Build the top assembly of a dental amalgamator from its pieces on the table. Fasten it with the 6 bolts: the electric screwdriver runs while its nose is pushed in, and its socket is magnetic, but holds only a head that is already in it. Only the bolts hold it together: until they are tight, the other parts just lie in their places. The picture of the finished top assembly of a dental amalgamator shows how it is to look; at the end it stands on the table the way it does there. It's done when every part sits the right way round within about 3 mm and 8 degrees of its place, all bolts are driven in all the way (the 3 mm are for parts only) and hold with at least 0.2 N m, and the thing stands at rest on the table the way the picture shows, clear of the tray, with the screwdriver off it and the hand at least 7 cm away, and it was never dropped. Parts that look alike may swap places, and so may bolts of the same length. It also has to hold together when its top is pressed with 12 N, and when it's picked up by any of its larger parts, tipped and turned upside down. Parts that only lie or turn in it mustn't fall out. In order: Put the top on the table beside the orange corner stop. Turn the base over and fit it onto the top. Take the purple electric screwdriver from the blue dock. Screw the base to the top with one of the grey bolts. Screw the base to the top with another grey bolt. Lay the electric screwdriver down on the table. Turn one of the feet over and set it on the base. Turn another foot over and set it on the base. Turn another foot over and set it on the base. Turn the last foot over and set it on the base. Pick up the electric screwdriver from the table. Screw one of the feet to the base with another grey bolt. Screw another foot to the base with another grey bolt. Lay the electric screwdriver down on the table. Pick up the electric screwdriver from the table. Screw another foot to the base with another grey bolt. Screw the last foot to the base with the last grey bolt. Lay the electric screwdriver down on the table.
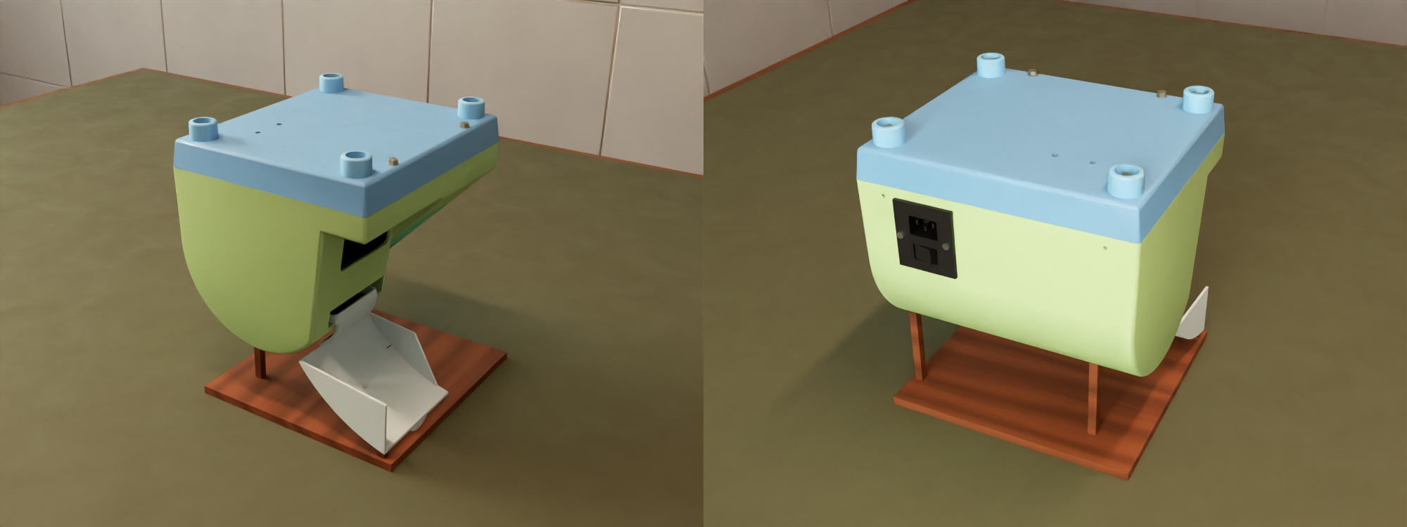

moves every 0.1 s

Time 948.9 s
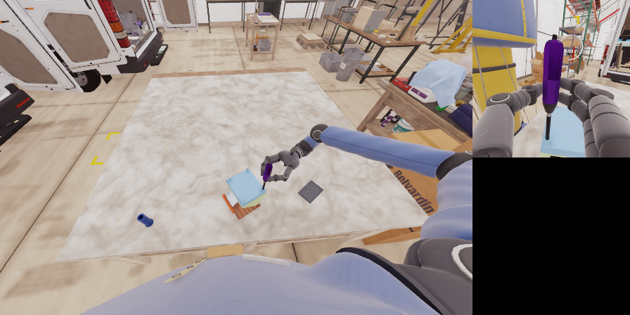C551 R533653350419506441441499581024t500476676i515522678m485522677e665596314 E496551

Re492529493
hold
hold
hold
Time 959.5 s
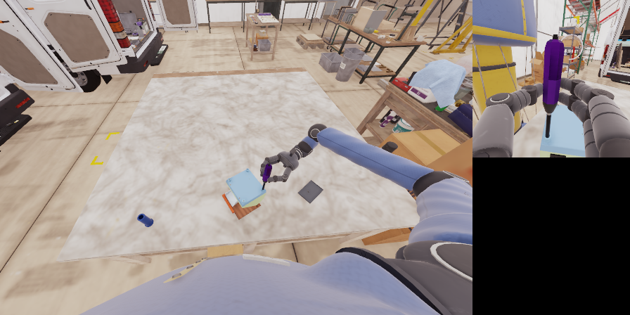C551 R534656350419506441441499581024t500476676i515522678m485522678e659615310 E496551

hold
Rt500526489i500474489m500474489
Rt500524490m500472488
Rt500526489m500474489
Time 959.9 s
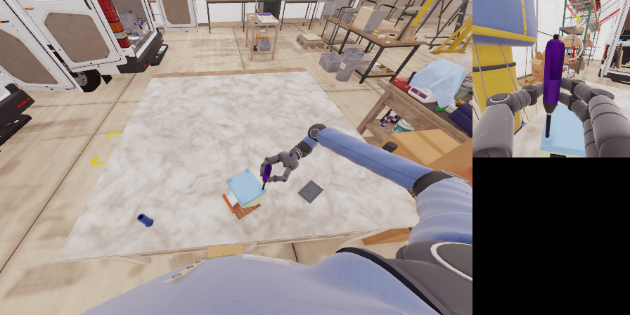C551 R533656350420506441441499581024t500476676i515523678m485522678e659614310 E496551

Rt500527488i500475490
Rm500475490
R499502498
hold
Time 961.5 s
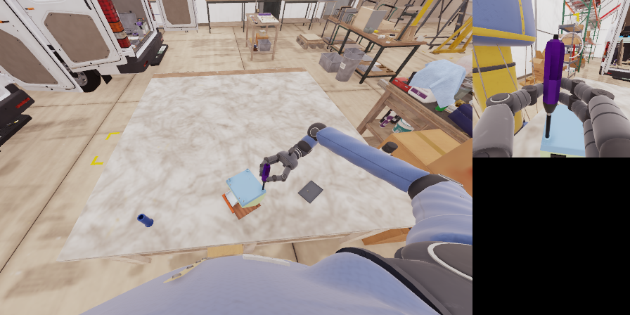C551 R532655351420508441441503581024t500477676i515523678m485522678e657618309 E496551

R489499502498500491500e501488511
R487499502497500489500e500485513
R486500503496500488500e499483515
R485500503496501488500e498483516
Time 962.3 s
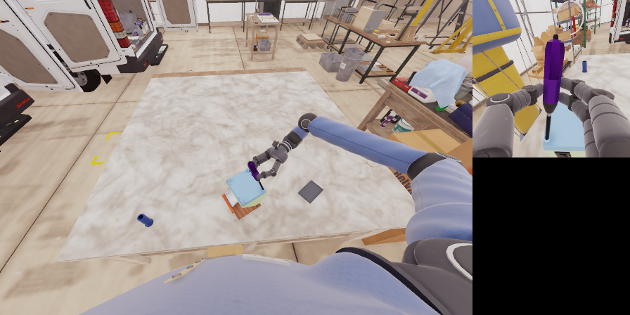C551 R521657354426527439446531578024t500477676i515523678m485522678e655606322 E496551

R487501502497501490500e493487516
R490500502498501492500e494489513
R493496501499500495500e497489510
R494492501
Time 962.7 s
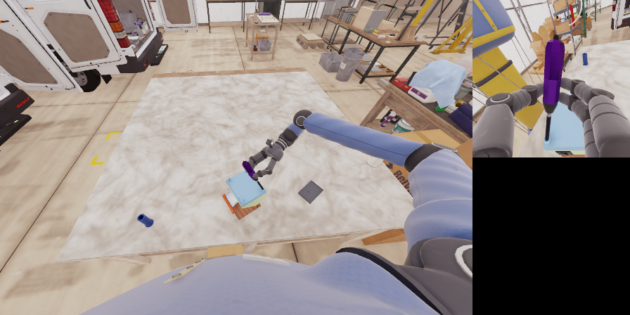C551 R518657355429532438450538577024t500477676i515523678m485522678e652601327 E496551

R494488501
R494487501e500494503
R495490500
R496493500
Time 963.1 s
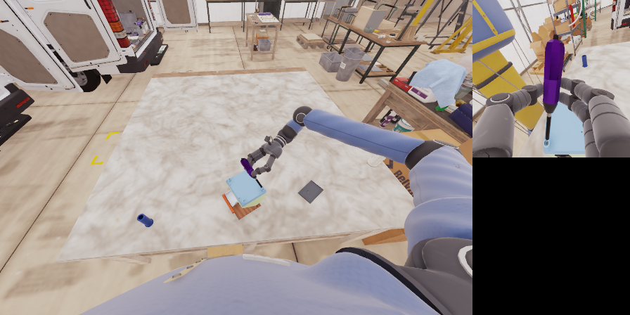C551 R516653356429533438450538578024t500477676i515523678m485523678e652599329 E496551

Rt500528487
hold
hold
hold
hold
hold
hold
hold
hold
Ri500476490m500476490
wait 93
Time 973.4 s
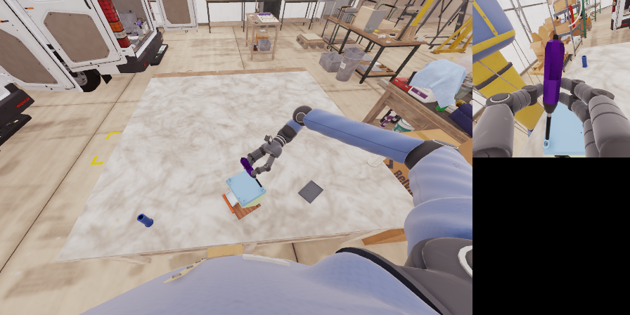C551 R515652356429532438450538578024t500477676i515523678m485522678e652599329 E496551

R499496499
R499494500501500501500
R500493503504499502500
R503494508507498503500
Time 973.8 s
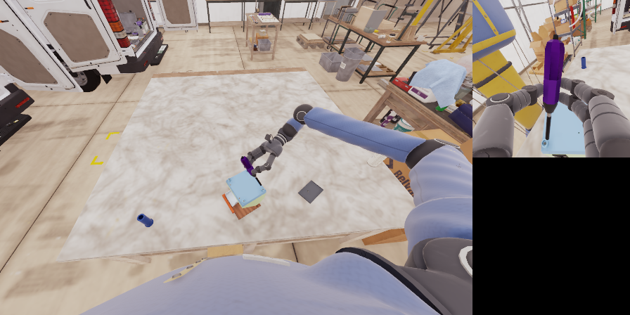C551 R516651357429533438448534579024t500477676i515523678m485522678e652599329 E496551

R506496514512496505500
R508499520517494507500
R509504524522492509500
R511507527525491510500
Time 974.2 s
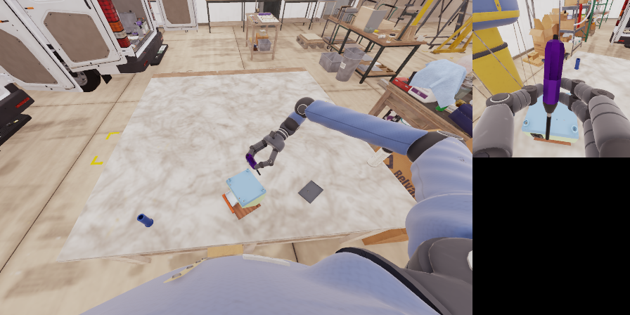C551 R520652366430541442438506578024t500477676i515523678m485522678e652593333 E496551

R512509527526490510500
R513510526526489509500e497480511
R514510526526488509500
R514508526526487508500
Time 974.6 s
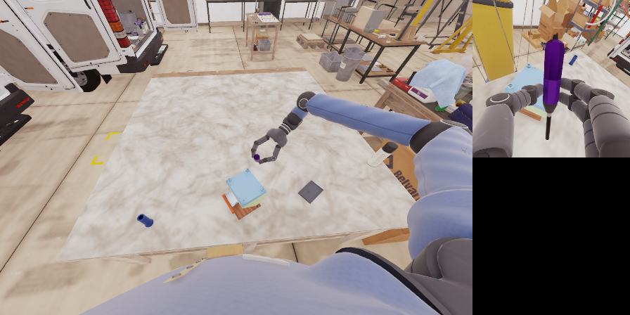C551 R527658379432552448428469562024t500476676i515523678m485522678e651586336 E496551

R514509524526486507500
R513510523526486507500
R513510521525485507500
R514509520524484506500
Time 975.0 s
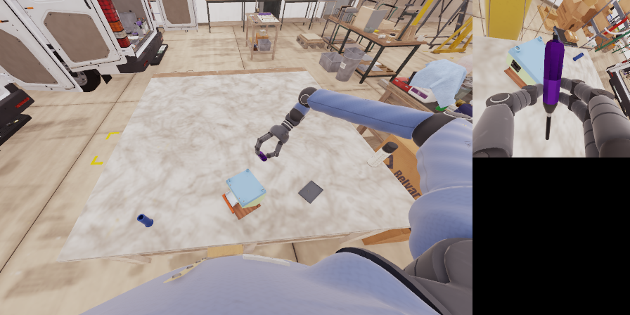C551 R533663389436563456423443528024t500476676i515523678m485522678e650581339 E496551

R514509520524484506500e498485506
R513509518524483505500
R514509517524482504500
R514508515524482504500
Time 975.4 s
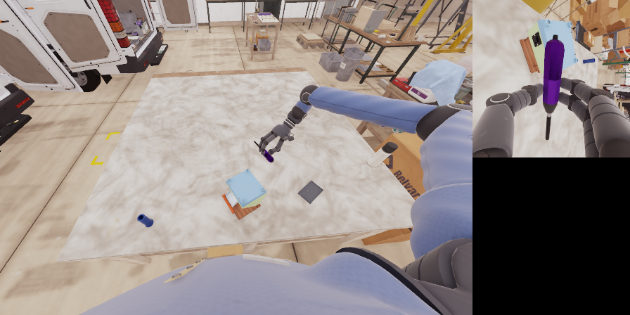C551 R539669397442573464426434487024t500476676i515523678m485522678e650575340 E496551

R515508515523481504500
R515509515523480503500
R515510514522480502500
R515511513522480501500
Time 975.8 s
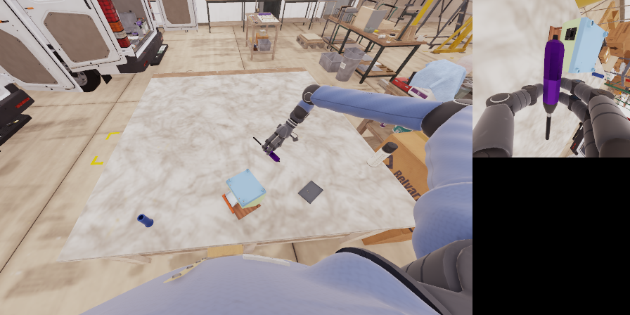C551 R546674404448581473440442445024t500476676i515523678m485522678e650572340 E496551

R516511512521479501500
R515509511521478500500e502489501
R515510509520478499500
R515509508520478499500
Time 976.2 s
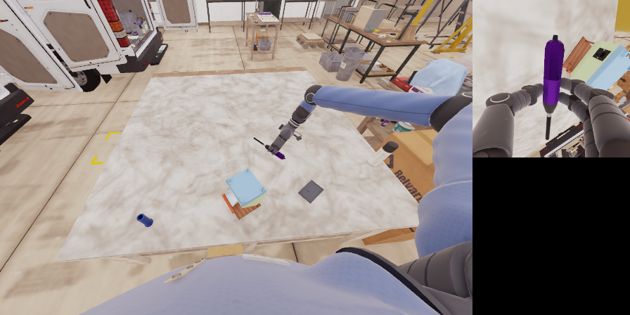C551 R553678409455587482463463415024t500476676i515523678m485522678e652566340 E496551

R515510507519477498500
R515510506518477497500
R515510506518476497500
R516510505517476496500
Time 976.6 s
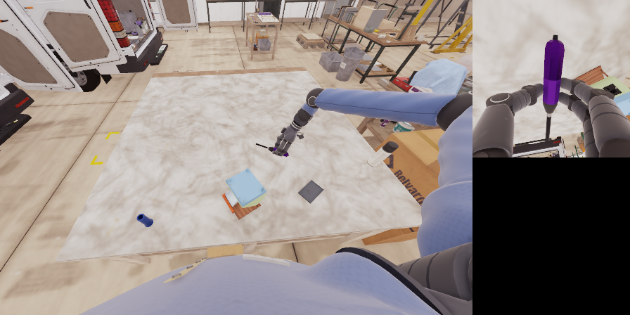C551 R561684413463592491496489401024t500476676i515523678m485522678e653564339 E496551

R516510503517475495500e502493498
R515510502516475495500
R516510501515475494500
R516511499515475493500
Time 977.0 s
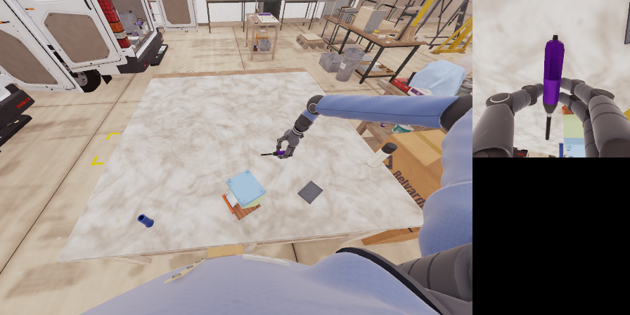C551 R568692414472596501533510406024t500476676i515523678m485522678e655563338 E496551

R516509499515475493500
R516510498513475492500e504496497
R515510497512475491500
R515510497512474491500
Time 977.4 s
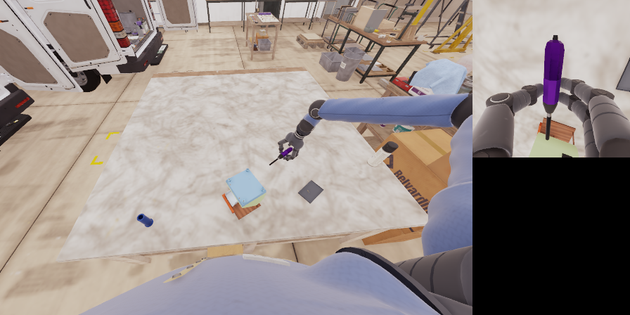C551 R575696414482598511567520428024t500476676i515523678m485522678e657560336 E496551

R516510495511474490500
R517511494510474489500e503497497
R517510493510475489500
R517510492509474488500
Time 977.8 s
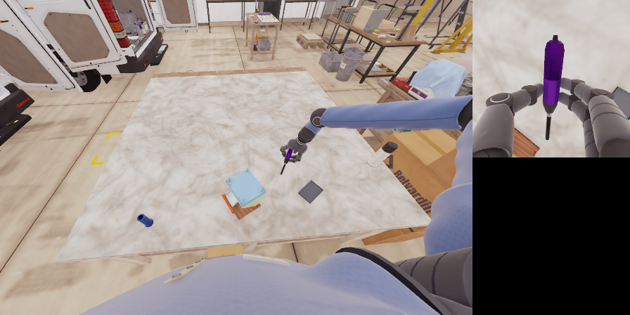C551 R584702413491598520591516463024t500476676i515523678m485522678e659559334 E496551

R517510490508474487500
R517510490507475487500e503498497
R518511488507475486500e505503494
R518510487506475486500e509512489
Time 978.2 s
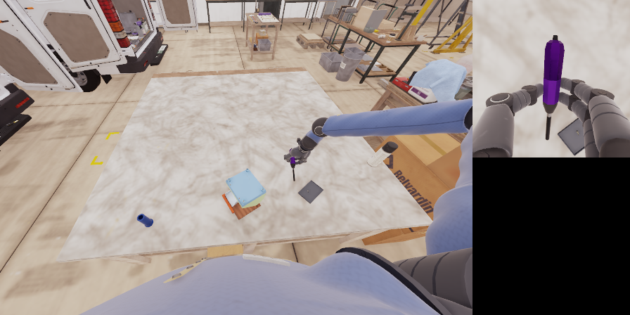C551 R592706409502596529600498501024t500476676i515523678m485522678e660558332 E496551

R516511488505477487500
R515513489504480488500
R510513492503484490500
R507517492502489492500
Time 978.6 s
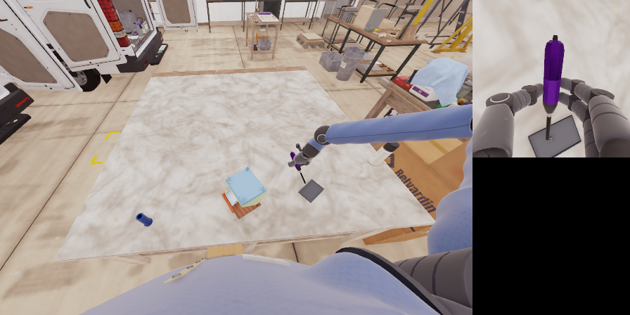C551 R598711405508593535594481528024t500476676i515523678m485522678e662559329 E496551

R503516495501494495500
R502513496500497498500
R501509498
R500505498
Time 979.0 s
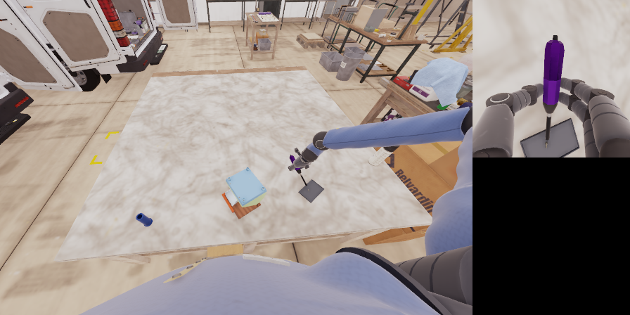C551 R599717404510593535592478531024t500476676i515523678m485522678e661562330 E496551

R499501499
hold
hold
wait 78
R500498498
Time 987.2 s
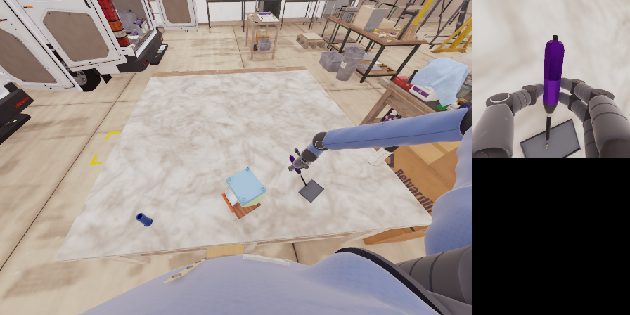C551 R599718404510593535592478531024t500476676i515523678m485522678e661563331 E496551

R500499497
R501500496
R501500495
R502500494501501500500
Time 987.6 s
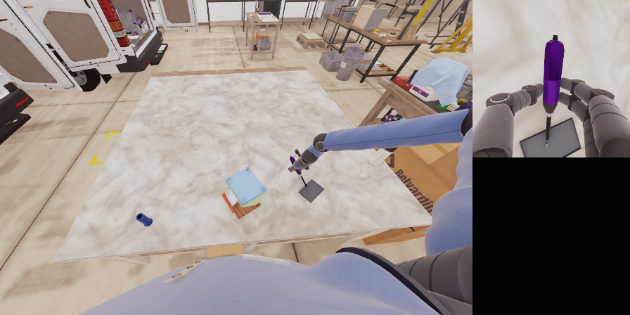C551 R600719403510593535593478531024t500476676i515523678m485522678e661563330 E496551

R502500494
R501500494
R501500494
R501501494
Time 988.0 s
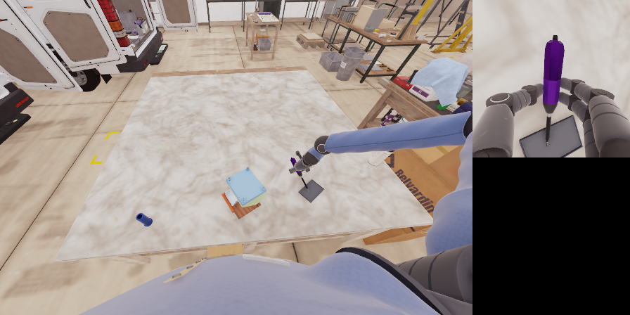C551 R601720401510593536593478530024t500476676i515523678m485522678e662564328 E496551

R501501494
R500500495
R500499495
R501498495
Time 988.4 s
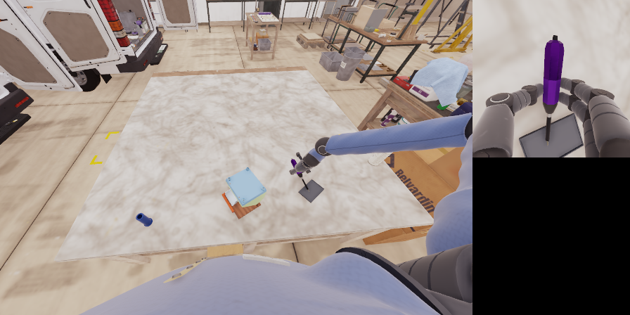C551 R601721399510593536593478530024t500476676i515523678m485522678e663565328 E496551

R501498495
R501498494
R501498492
R502498491
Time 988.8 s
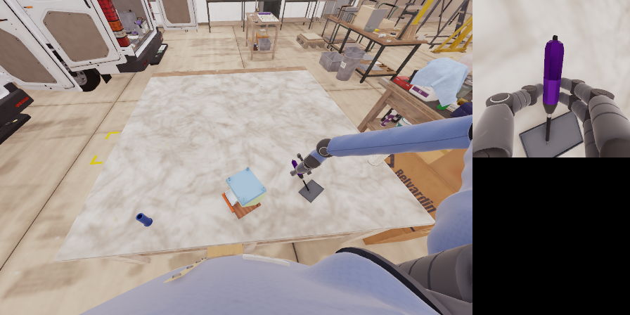C551 R602721397510593536593478530024t500476676i515523678m485522678e664565326 E496551

R503498490
R504498490
R504498490
R503498490501500500500
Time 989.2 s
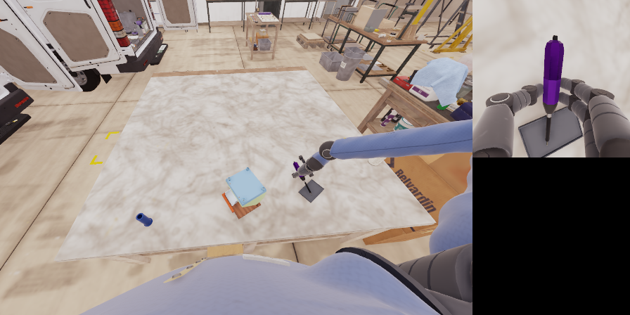C551 R604721393510593536593478530024t500476676i515523678m485522678e667565323 E496551

R502498489
R502498489e507507489
R503497490e508509486
R505497491500502499500
